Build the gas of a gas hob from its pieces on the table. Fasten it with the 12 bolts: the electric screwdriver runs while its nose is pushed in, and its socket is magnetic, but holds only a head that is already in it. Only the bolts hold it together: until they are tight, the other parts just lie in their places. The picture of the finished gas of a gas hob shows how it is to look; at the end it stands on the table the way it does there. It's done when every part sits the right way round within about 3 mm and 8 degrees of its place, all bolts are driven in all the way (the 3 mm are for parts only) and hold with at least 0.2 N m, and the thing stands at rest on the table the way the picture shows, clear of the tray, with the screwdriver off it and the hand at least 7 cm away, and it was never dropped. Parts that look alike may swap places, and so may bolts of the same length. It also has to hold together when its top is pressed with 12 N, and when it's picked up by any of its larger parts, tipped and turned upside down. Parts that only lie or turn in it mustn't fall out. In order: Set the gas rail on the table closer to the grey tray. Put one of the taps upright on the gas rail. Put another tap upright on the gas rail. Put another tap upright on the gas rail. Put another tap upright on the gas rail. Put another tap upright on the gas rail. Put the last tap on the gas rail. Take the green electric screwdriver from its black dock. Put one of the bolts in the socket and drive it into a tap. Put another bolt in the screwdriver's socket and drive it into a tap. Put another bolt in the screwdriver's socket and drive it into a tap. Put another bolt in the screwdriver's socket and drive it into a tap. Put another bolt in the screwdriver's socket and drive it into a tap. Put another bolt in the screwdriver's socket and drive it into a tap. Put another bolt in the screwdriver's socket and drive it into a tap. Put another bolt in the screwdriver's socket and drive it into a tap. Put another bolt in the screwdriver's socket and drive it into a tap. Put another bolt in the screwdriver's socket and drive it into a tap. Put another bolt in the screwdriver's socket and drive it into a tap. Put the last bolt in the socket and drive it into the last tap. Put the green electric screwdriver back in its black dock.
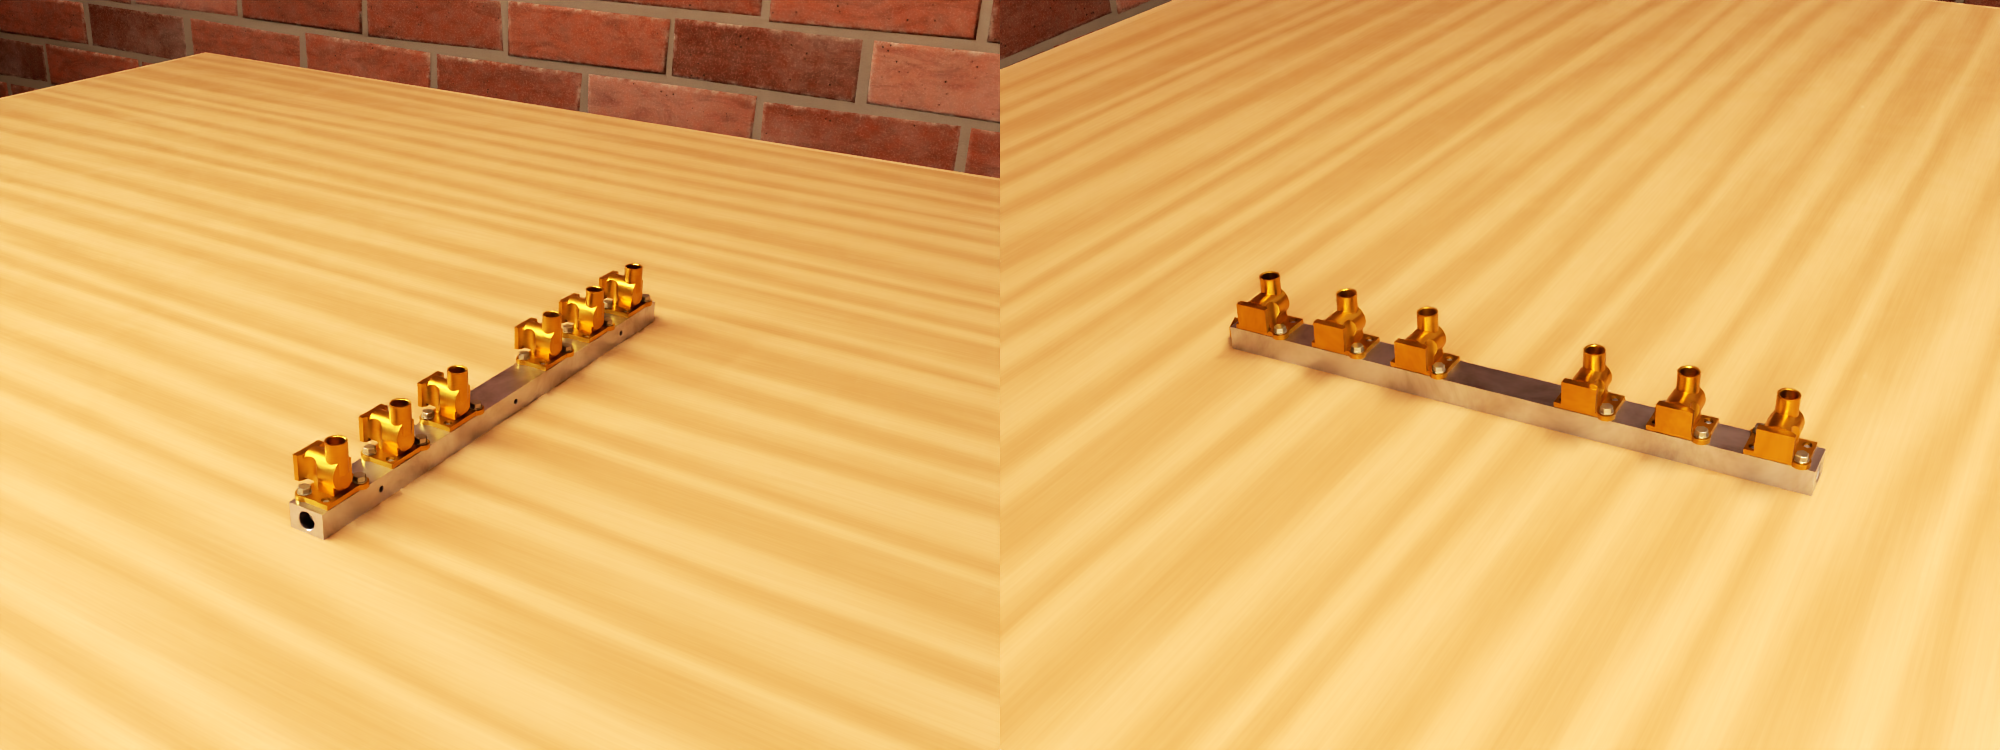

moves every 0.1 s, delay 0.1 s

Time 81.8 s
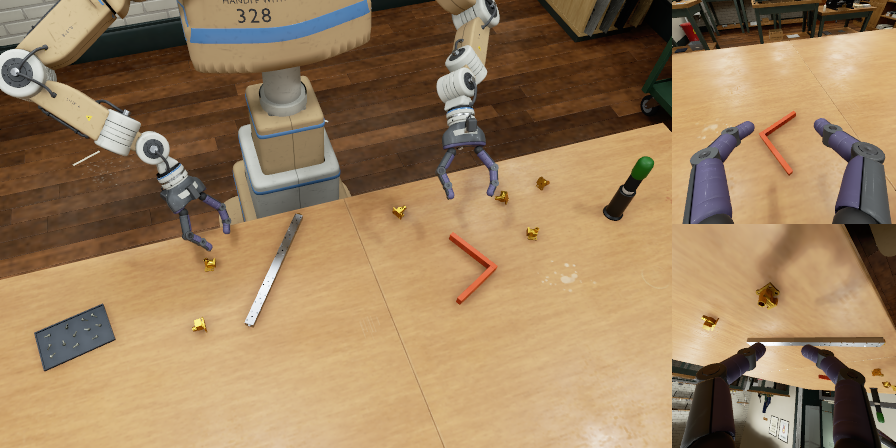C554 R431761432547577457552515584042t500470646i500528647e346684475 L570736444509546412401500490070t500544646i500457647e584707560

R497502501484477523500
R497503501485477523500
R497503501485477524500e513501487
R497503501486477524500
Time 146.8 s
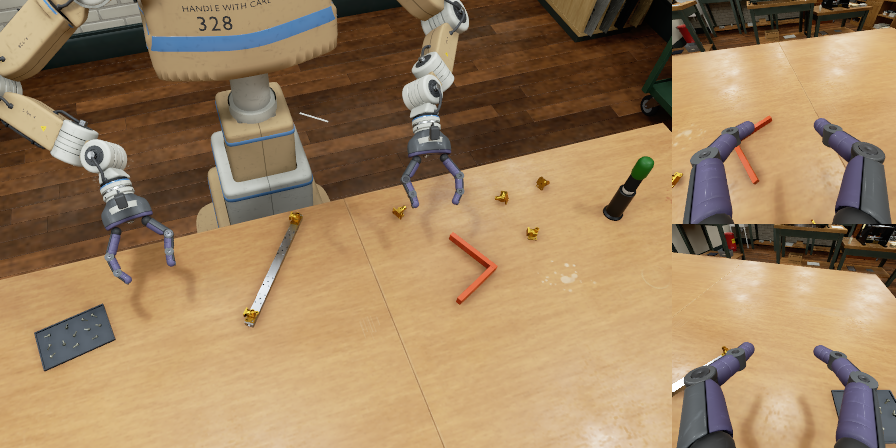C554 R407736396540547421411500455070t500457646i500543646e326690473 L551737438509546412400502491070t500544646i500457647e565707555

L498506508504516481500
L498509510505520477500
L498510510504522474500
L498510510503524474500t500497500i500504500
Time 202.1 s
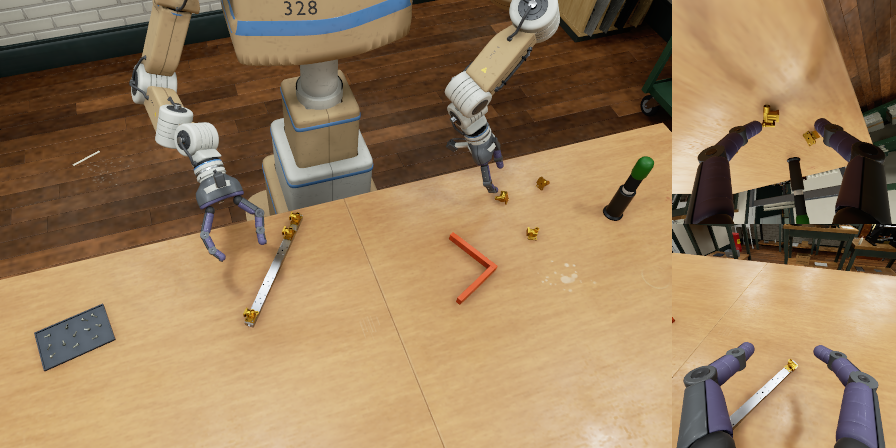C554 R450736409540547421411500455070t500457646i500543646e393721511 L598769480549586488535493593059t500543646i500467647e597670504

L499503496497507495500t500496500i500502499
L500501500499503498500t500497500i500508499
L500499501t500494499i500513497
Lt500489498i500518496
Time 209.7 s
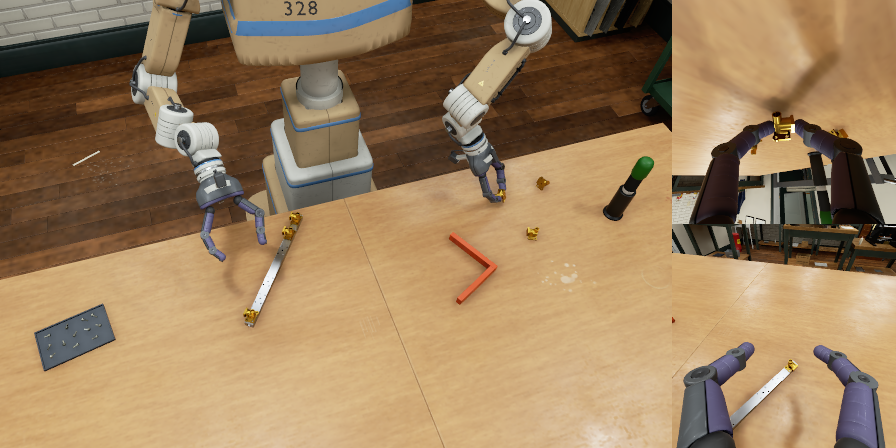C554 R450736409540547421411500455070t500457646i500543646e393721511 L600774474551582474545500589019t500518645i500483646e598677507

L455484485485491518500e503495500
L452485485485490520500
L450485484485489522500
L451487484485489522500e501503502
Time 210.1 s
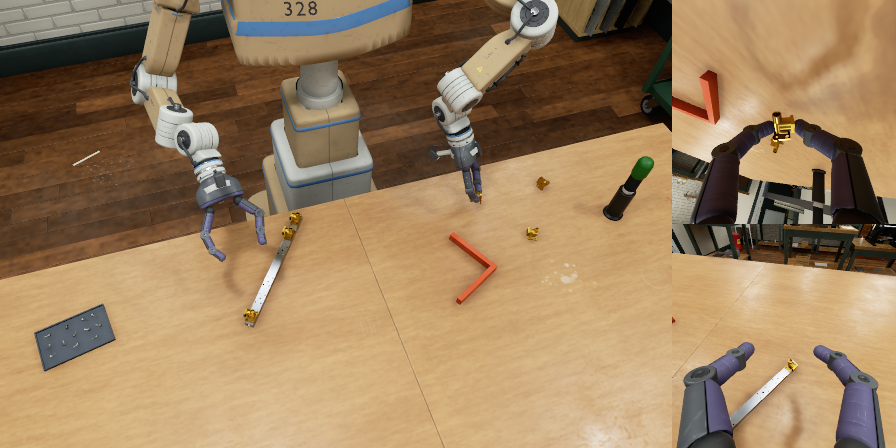C554 R450736409540547421411500455070t500457646i500543646e393721511 L582768468534587463531527591019t500518645i500483646e599675507

L450488484485489522500
L450489484486489523500
L450489485486489524500e500510505
L450491486486488525500
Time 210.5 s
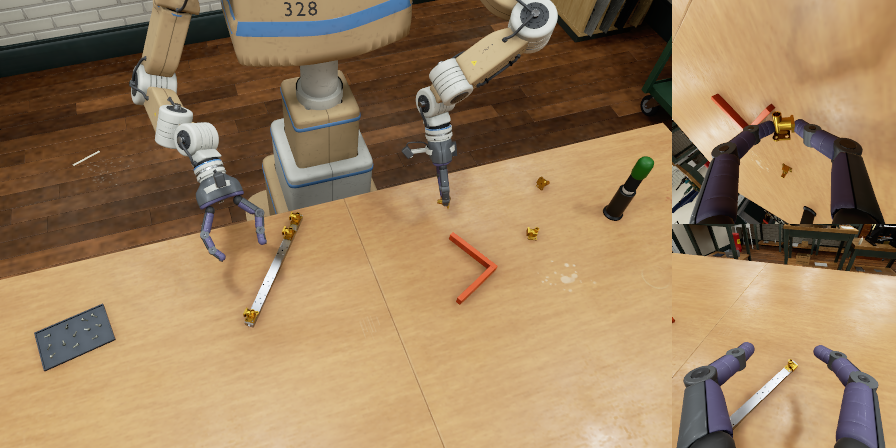C554 R450736409540547421411500455070t500457646i500543646e393721511 L561764461513585449503551586019t500518645i500483646e599678508

L449492487486488528500e499514506
L450493487486487529500
L452494488486487530500e492514501
L454497490487487531500
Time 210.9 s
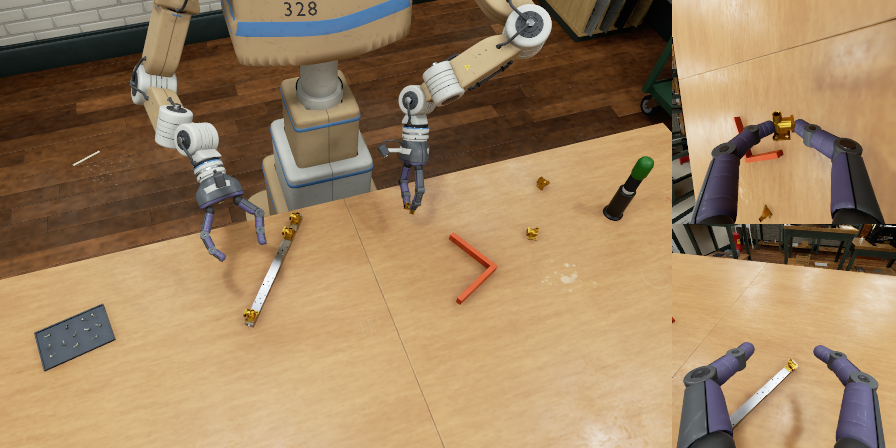C554 R450736409540547421411500455070t500457646i500543646e393722511 L539761454494576435467560573019t500518645i500483646e598684510

L458499491487488532500i500513495
L462500492488488533500e476534507
L468501494488488533500
L471503496489488533500e471546523
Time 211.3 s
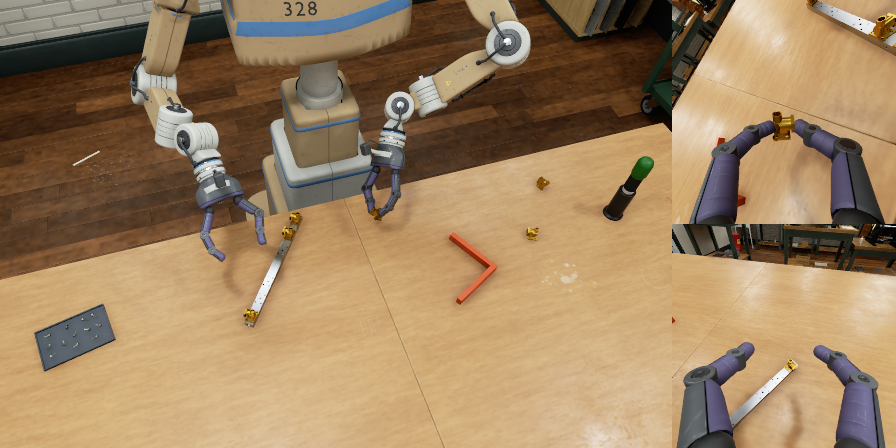C554 R450736409540547421411500455070t500457646i500543646e393721511 L521760450477558422430546555018t500518645i500483646e590693510

L477503499490489532500
L481504501491490530500
L486504502492492525500
L491503502494494517500
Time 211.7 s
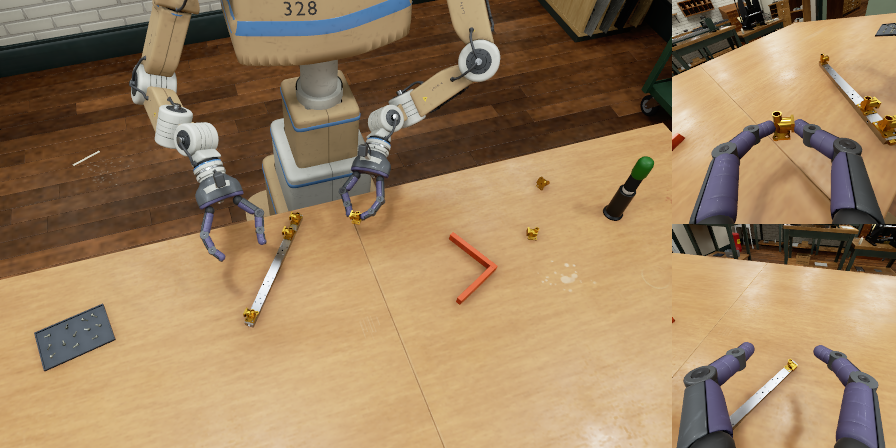C554 R450736409540547421411500455070t500457646i500543646e393721511 L510762448469536412408513537018t500518645i500483646e579710520

L496501502497497510500
Lt500490497i500514495
hold
hold
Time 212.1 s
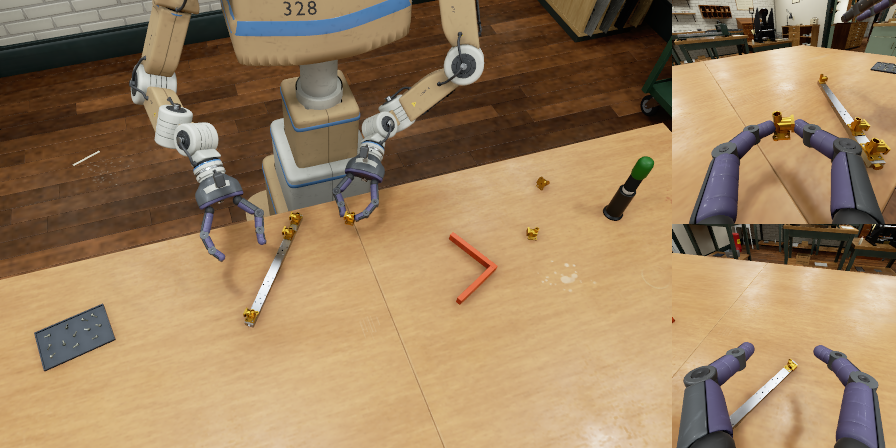C554 R450736409540547421411500455070t500457646i500543646e393721511 L507763449469527409405499532018t500518645i500483646e574715524

hold
B500499500
B500492500
B500479500
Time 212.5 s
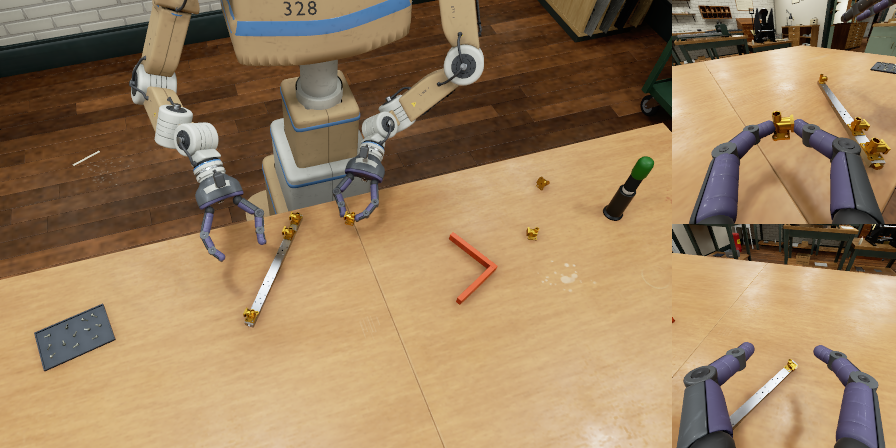C554 R450736409540547421411500455070t500457646i500543646e393721511 L507763449469527409405499532018t500517645i500483646e574715524

B500464500
B501452500
B501445501
B501443501
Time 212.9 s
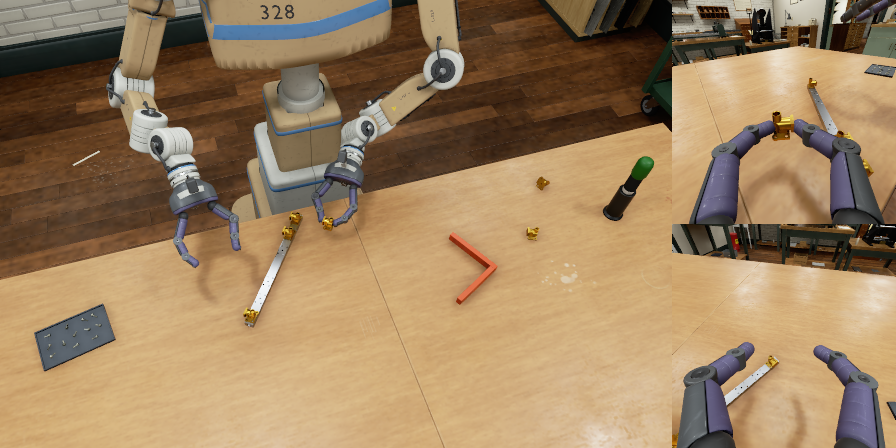C554 R435736404540547421410500455070t500457646i500543646e380721507 L492763444469527409405500532018t500517645i500483646e561715520

B500443500
B500451500
B500462500
B500476500
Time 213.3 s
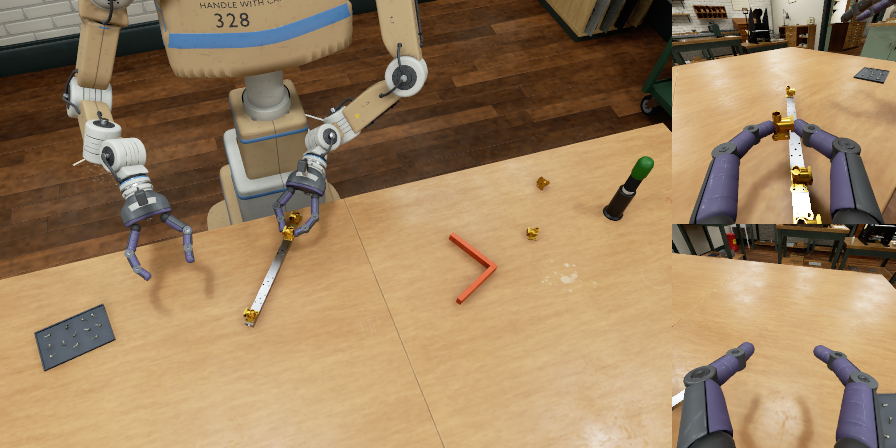C554 R414736398540547421411501455070t500457646i500543646e359721501 L471763438469527409405500532018t500517645i500483646e540715514

hold
hold
hold
hold
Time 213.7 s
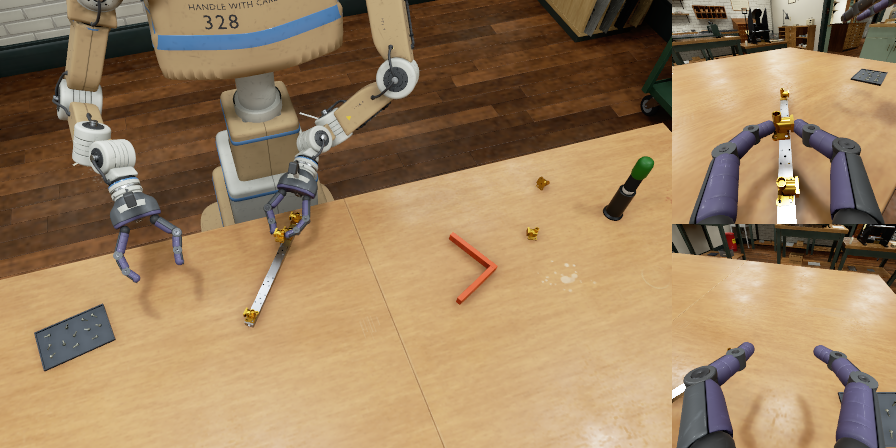C554 R411736397540547421411500455070t500457646i500543646e353721499 L468763437469527409405499532018t500517645i500483646e535715513

hold
hold
hold
hold
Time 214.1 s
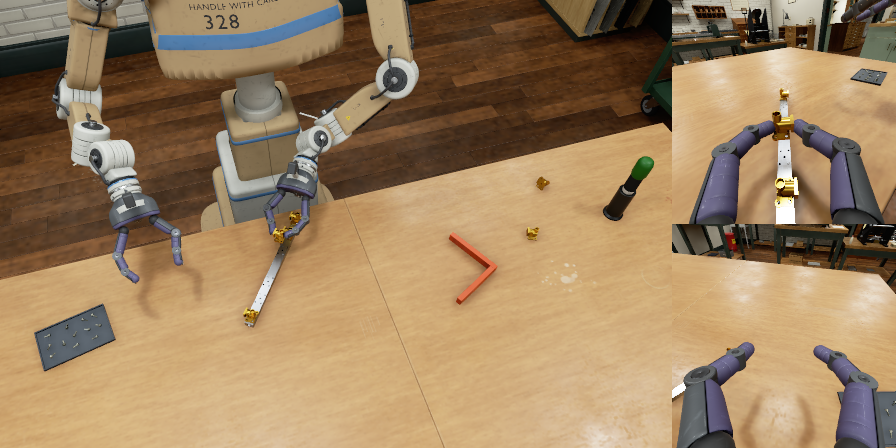C554 R410736397540547421411500455070t500457646i500543646e353721499 L467763437469527409405500532018t500517645i500483646e534715512

hold
hold
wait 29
L500500502499500500500
L500503502498500500500
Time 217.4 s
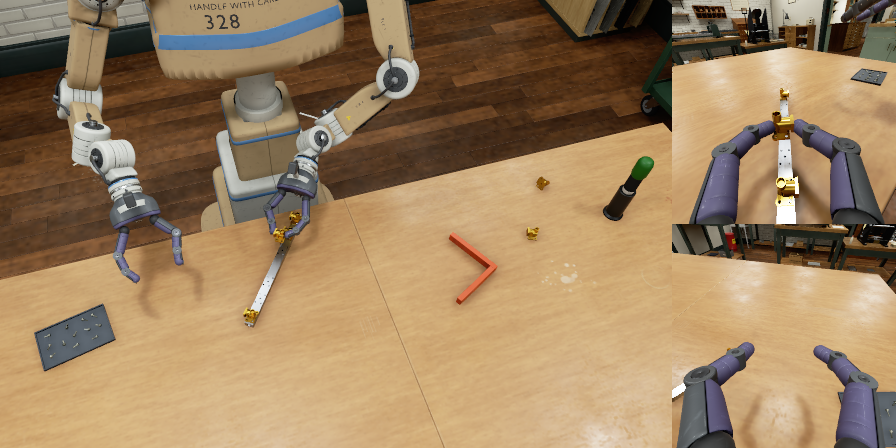C554 R411736397540547421411500455070t500457646i500543646e353721499 L468763437469527409405500532018t500517645i500483646e534715512

L500508503497500500500
L500513503497499500500
L501517503497499500500
L500518503
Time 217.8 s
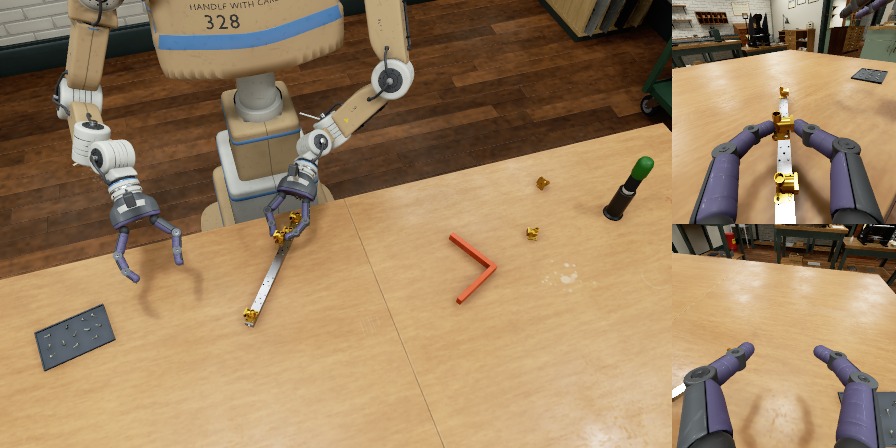C554 R411736397540547421411500455070t500457646i500543646e353721499 L467766437469524408405501532018t500517645i500483646e531717515

L501515502
L501510502
L501505501
hold
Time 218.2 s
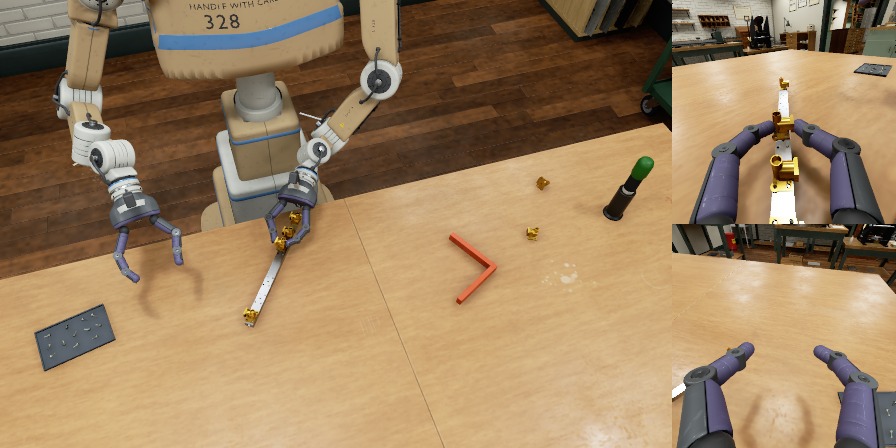C554 R411736397540547421411500455070t500457646i500543646e353721499 L468773438470522407405501531018t500517645i500483646e525720518

hold
hold
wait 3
Lt500491496
hold
